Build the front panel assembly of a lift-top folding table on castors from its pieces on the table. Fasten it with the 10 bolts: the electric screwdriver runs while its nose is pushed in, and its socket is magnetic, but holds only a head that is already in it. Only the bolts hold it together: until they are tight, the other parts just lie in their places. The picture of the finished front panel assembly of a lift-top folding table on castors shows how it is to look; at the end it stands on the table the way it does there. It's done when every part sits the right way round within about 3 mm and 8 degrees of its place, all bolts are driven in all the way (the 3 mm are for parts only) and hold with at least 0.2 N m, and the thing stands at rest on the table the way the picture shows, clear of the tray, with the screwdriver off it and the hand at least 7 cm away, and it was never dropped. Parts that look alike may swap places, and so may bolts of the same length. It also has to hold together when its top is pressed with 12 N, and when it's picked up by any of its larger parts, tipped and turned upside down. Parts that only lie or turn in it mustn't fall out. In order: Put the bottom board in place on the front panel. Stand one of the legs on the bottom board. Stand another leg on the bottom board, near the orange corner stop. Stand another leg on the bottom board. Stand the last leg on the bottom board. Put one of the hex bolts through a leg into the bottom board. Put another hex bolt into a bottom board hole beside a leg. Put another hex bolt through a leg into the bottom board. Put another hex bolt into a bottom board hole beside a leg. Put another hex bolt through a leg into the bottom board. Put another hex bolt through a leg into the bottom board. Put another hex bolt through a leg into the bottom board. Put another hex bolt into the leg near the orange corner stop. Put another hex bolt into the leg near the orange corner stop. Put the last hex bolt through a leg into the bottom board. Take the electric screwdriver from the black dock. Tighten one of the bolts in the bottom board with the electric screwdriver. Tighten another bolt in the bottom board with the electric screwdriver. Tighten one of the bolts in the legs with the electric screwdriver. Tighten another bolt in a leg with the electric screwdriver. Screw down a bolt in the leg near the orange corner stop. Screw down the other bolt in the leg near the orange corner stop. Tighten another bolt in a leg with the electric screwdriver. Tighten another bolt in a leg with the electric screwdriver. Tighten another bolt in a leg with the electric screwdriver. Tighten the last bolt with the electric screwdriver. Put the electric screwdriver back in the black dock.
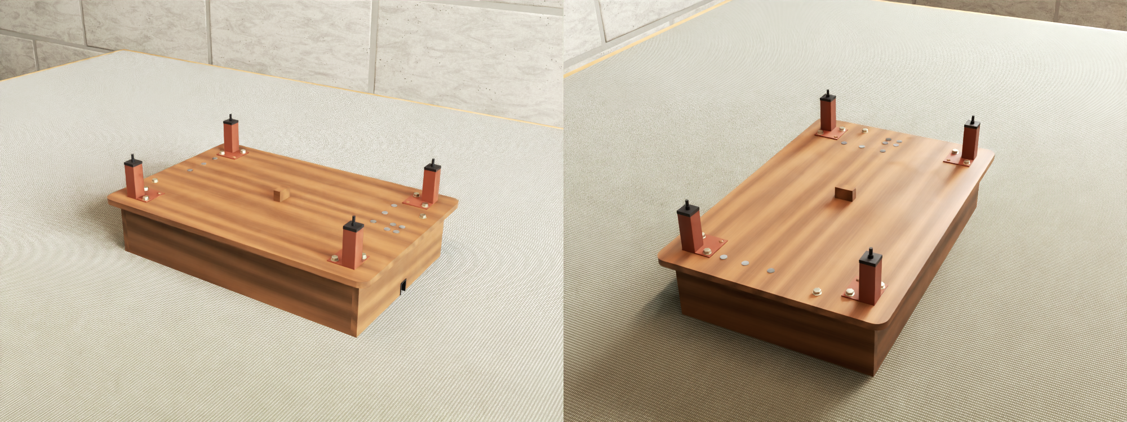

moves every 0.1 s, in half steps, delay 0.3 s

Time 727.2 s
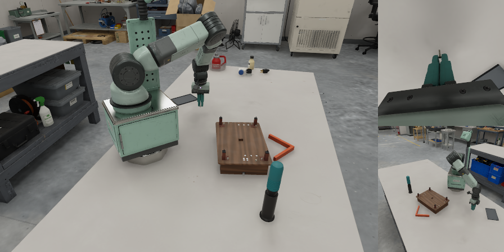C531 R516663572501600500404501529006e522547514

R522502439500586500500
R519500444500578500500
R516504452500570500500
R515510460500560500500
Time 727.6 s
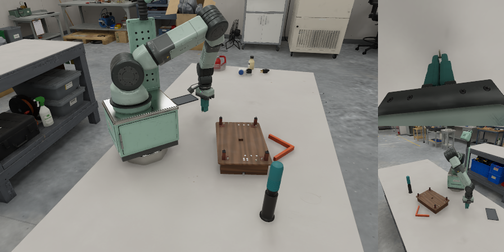C531 R521664558501600500445501583006e522540508

R511520467498548500500
R508528477498532500500e506514503
R504532487500518500500
R501526494502508500500
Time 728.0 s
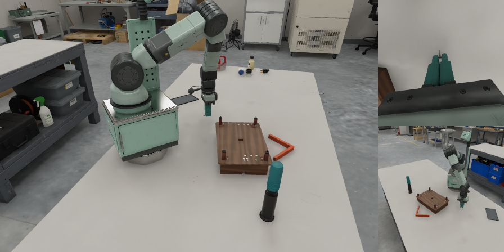C531 R524666549501600499488501599006e521537507

R500516498
R500508498
hold
hold
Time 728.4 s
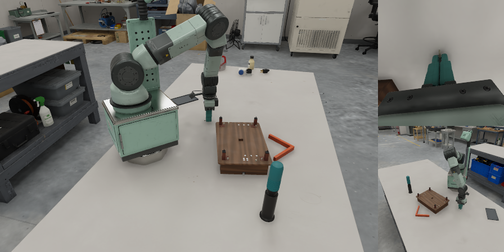C531 R524671547501600500497500600006e522541508

hold
hold
hold
R500500502500500500514
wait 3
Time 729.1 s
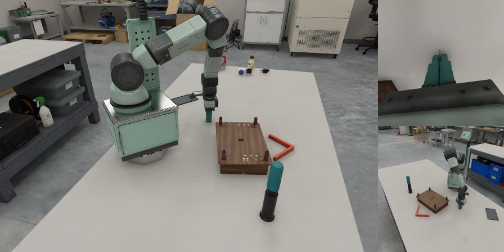C531 R524672547501600500497500600010e522541508

hold
R500498500499500506500
R500492500499500516500
R498488498498502526500
